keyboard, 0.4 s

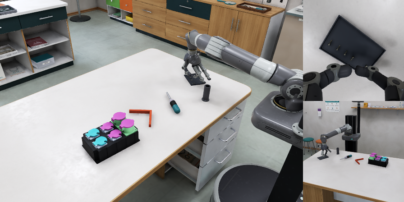R 285 872 1560, 6 100 0, 72 -4 -70, 5, tips 0 -16 158, 30 124 158, 0 13 160, -30 125 157. Base. Camera 915, 1 57 82, 100 -1 0

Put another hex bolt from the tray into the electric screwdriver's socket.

> d2 f12 w5 e4
